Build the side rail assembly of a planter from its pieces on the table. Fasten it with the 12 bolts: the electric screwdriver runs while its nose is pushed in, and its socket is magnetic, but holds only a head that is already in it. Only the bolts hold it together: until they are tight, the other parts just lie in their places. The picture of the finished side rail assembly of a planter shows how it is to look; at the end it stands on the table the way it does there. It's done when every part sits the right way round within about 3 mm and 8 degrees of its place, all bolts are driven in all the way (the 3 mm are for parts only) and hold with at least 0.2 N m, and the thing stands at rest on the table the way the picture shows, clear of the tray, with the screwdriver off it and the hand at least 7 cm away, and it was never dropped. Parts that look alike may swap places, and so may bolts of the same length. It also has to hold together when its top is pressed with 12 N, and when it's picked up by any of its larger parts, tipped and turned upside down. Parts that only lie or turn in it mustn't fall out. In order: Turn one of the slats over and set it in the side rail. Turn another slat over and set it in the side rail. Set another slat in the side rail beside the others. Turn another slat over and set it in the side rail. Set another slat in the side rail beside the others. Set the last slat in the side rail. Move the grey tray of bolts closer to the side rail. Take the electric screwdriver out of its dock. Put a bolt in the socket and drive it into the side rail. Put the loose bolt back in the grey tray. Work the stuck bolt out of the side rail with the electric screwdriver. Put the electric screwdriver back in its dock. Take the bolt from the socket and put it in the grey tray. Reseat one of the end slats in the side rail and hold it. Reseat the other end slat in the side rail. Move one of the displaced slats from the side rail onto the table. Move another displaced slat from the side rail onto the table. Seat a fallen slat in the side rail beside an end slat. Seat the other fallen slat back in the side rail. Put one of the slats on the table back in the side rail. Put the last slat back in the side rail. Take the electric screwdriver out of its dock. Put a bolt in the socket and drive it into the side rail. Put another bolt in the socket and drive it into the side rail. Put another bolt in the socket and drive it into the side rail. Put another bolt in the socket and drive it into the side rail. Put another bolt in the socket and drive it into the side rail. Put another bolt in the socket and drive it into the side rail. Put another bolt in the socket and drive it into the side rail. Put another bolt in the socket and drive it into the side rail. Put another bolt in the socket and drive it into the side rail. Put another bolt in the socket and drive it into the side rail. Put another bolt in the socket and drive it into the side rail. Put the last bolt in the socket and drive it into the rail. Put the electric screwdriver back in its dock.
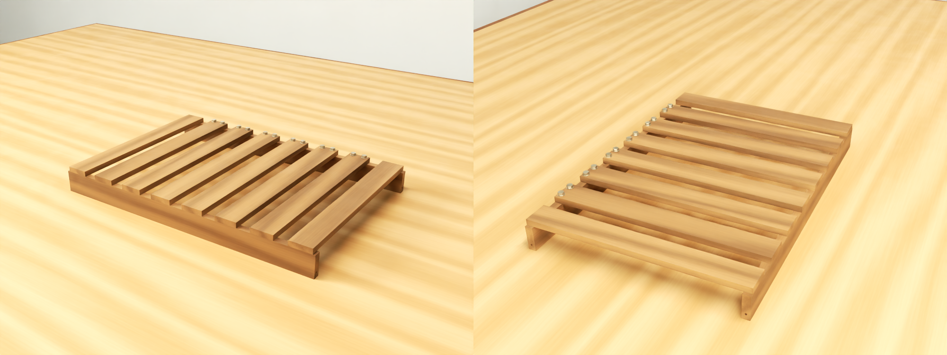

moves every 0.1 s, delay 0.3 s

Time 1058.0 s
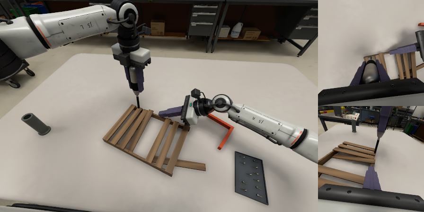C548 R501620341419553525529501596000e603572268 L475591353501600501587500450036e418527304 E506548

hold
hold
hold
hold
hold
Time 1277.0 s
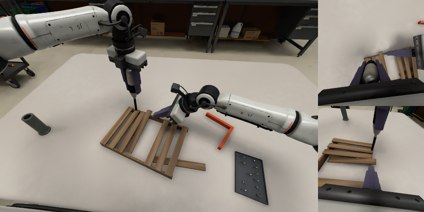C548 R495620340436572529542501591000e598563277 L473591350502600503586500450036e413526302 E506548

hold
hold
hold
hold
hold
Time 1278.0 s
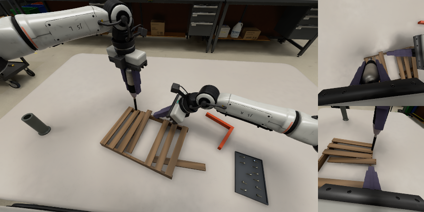C548 R495620340436572529542500591000e598563277 L473591350502600503586500450036e413526302 E506548

hold
hold
hold
hold
hold
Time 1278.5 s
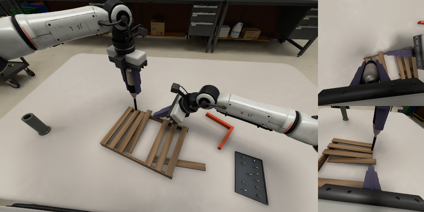C548 R495620340436572529542501591000e598563277 L473591350502600503586500450036e413526302 E506548

hold
hold
hold
hold
hold
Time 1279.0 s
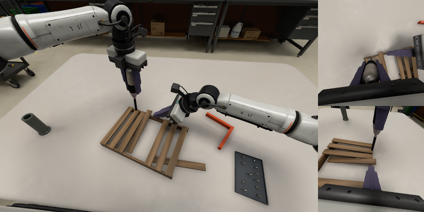C548 R495620340436572529542501591000e598563277 L473591350502600503586500450036e413526302 E506548

hold
hold
hold
hold
hold
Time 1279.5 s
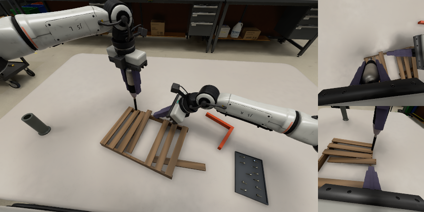C548 R495620340436572529542500591000e598563277 L473591350502600503586500450036e413526302 E506548

hold
hold
hold
hold
hold
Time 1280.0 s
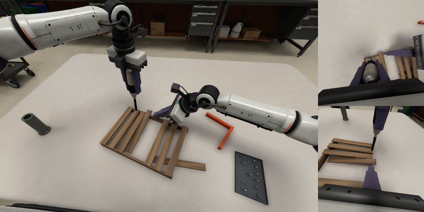C548 R495620340436572529542500591000e598563277 L473591350502600503586500450036e413526302 E506548

hold
hold
hold
hold
hold
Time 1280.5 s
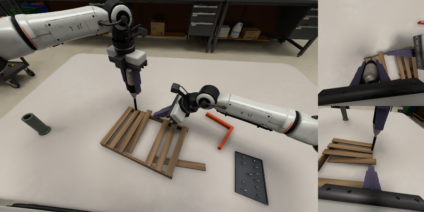C548 R495620340436572529542500591000e598563277 L473591350502600503586500450036e413526302 E506548

hold
hold
hold
hold
hold
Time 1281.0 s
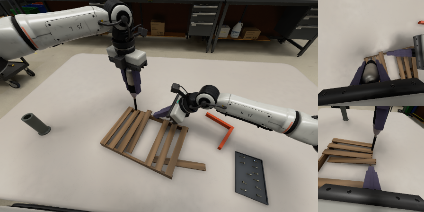C548 R496620340436572529542500591000e598563277 L473591350502600503587500450036e413526302 E506548

hold
hold
hold
hold
hold
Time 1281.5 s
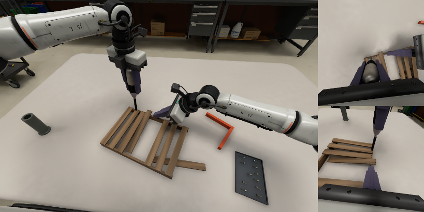C548 R495620340436572529542500591000e598563277 L473591350502600503586500450036e413526302 E506548

hold
hold
hold
hold
hold
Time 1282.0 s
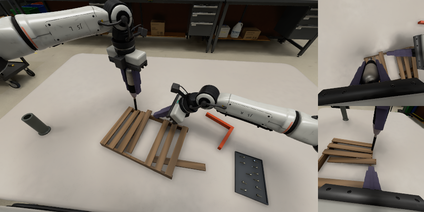C548 R496620340436572529542500591000e598563277 L473591350502600503586500450036e413526302 E506548

hold
hold
hold
hold
hold
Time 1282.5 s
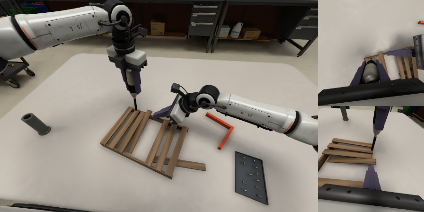C548 R496620340436572529542500591000e598563277 L473591350502600503586500450036e413526302 E506548

hold
hold
hold
hold
hold
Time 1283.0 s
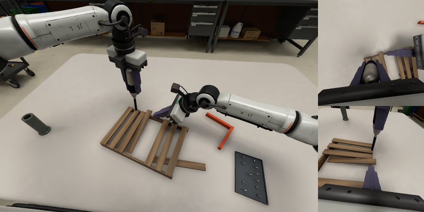C548 R496620340436572529542501591000e598563277 L473591350502600503586500450036e413526302 E506548

hold
hold
hold
hold
hold
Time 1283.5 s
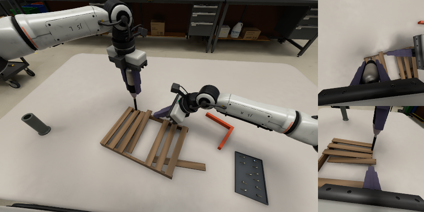C548 R496620340436572529542500591000e598563277 L473591350502600503586500450036e413526302 E506548

hold
hold
hold
hold
hold
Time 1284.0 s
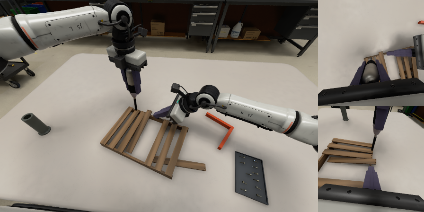C548 R495620340436572529542500591000e598563277 L473591350502600503586500450036e413526302 E506548

hold
hold
hold
hold
hold
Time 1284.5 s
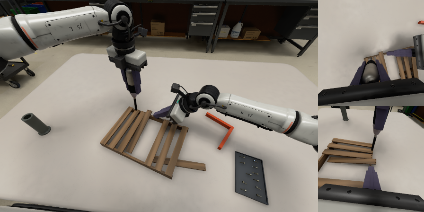C548 R496620340436572529542500591000e598563277 L473591350502600503586500450036e413526302 E506548

hold
hold
hold
hold
hold
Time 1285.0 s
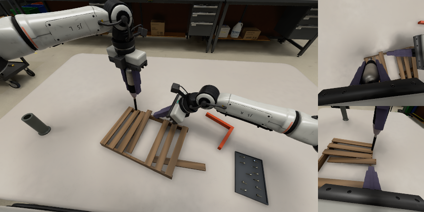C548 R496620340436572529542500591000e598563277 L473591350502600503587500450036e413526302 E506548

hold
hold
hold
hold
hold
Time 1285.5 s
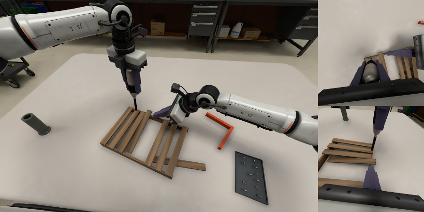C548 R496620340436572529542500591000e598563277 L473591350502600503586500450036e413526302 E506548

hold
hold
hold
hold
hold
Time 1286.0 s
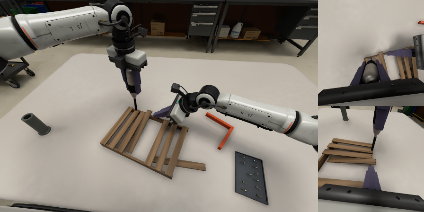C548 R496620340436572529542500591000e598563277 L473591350502600503586500450036e413526302 E506548

hold
hold
hold
hold
hold
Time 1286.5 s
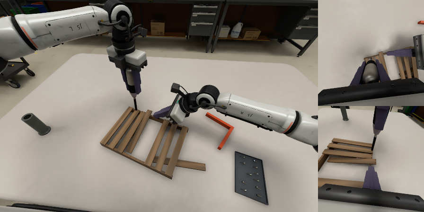C548 R496620340436572529542500591000e598563277 L473591350502600503586500450036e413526302 E506548

hold
hold
hold
hold
hold
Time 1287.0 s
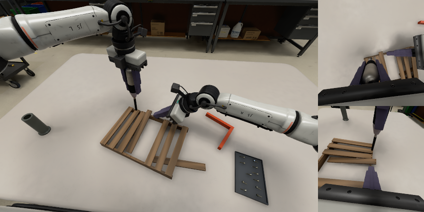C548 R496620340436572529542500591000e598563277 L473591350502600503586500450036e413526302 E506548

hold
hold
hold
L501496500500500500500
L501496500501500502500
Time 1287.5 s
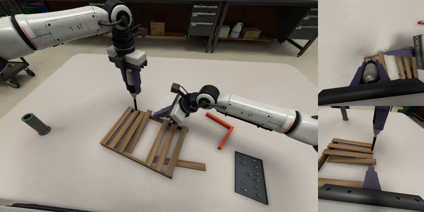C548 R496620340436572529542500591000e598563277 L473591350502600503586500450036e413526302 E506548

L501496500
L499496500499500499500
L498495501497500494500
L498495501496500491500
L499495501495500490500
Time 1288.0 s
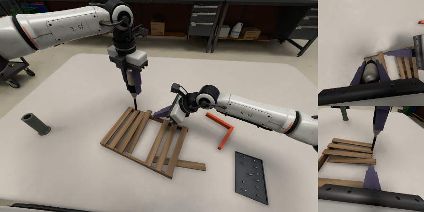C548 R495620340436572529542501591000e598563277 L473591350501600503587501450036e413526303 E506548

L501495500496500491500
L502495499497500493500
L503495498498500496500
L504495498500500499500
L504495498501500503500
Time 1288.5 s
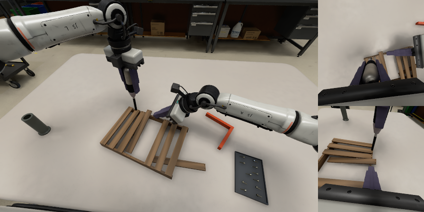C548 R495620340436571529542501591000e598563277 L471591351506600501586495450036e411527302 E506548

L504495499502499505500
L502495499503500506500e509490501
L501495500503500506500
L499496501502500504500
L498496501500500501500
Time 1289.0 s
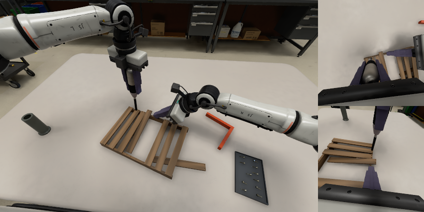C548 R495620340436572529542501591000e598563277 L473591350501600503586501450036e413526303 E506548

L497497502499500497500
L497496502497500493500
L498495501496500491500
L499495501496500490500
L501495500496500491500
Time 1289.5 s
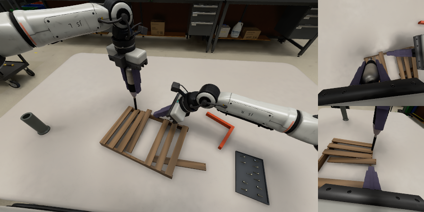C548 R495620346436572529541501591000e598563284 L472591356502600503587499450036e412525308 E506548

hold
L503496499498500496500
L504496498500500499500
L504496498502500503500
L503496498503500505500
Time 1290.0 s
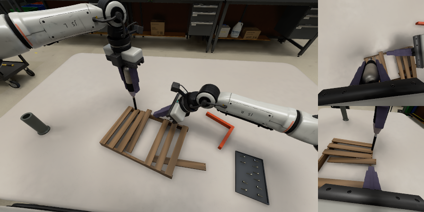C548 R495619340436571529542501591000e598562277 L471590351506600501586496450036e411525302 E506548

L502496500503500506500
L501496500503500506500
L500497501502500504500
L498498501501500501500
L497497501499500497500
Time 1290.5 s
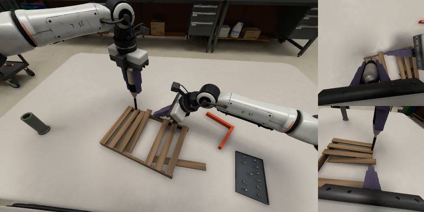C548 R496619340436572529542500591000e598562277 L473589350500600504586502449036e414524303 E506548

L497496501497500493500
L498496501496500491500
L500495501496500490500
L501495500496500491500
hold
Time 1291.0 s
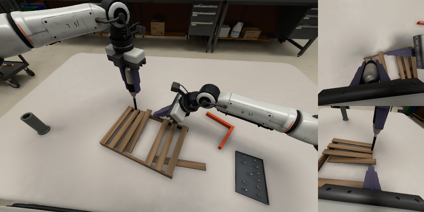C548 R495620346436571529541500591000e598563285 L471591357504600502587497450036e411526308 E506548

L504495498498500496500
L505495498500500499500
L504495498501500503500
L504496499502499505500
L502496499503499506500
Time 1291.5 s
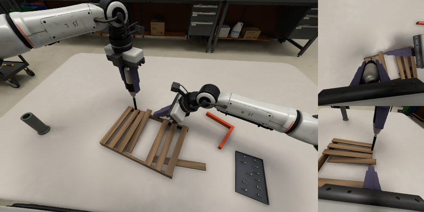C548 R495619340436571529542501591000e598562277 L472590350504600502586497449036e411525302 E506548

L501496499503500506500
L499497500502501503500
L498497501500501501500
L498497501499500497500
L498496501497500494500
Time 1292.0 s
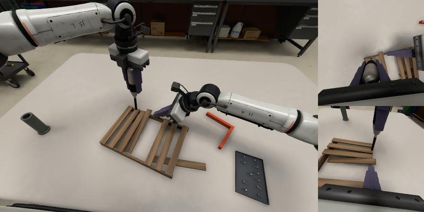C548 R496619340436571529542500591000e598562277 L473589350499600504587503450036e414524303 E506548

L498495501496500491500
L499496500495500490500
L501496499496500491500
hold
L504496498498500496500
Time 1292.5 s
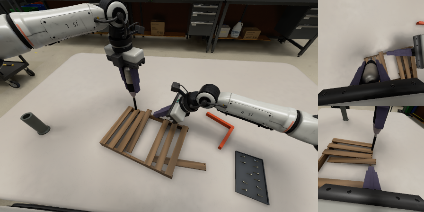C548 R495620346436571529541501591000e598563285 L471591357505600501587496450036e411526308 E506548

L504496498500500499500
L504496498501500503500
L504496499502499505500
L502496499503500506500
L501496500503500506500
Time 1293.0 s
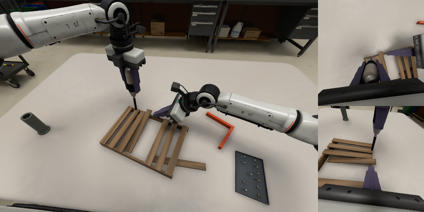C548 R495619340436571529542500591000e598562277 L472590350503600503586499449036e412525302 E506548

L499497501502500504500
L498498501500500501500
L497497501499501497500
L497496501497501494500
L498496501496500491500
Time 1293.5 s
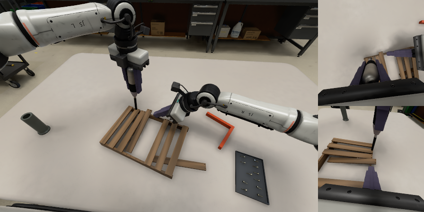C548 R496619340436571529542500591000e598562277 L473589350500600504587502450036e414524303 E506548

L500496500496500490500
L501496500496500491500
L503496499
L504496498498499496500
L505496498500499500500
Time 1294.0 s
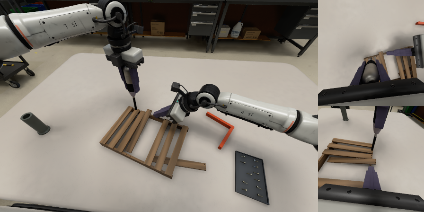C548 R495619340436571529542500591000e598562277 L471590351506600501586495449036e411526302 E506548

L504496498501500502500
L503496498502500505500
L502496499503500506500
L501496500502500505500e507491502
L498497501500501501500
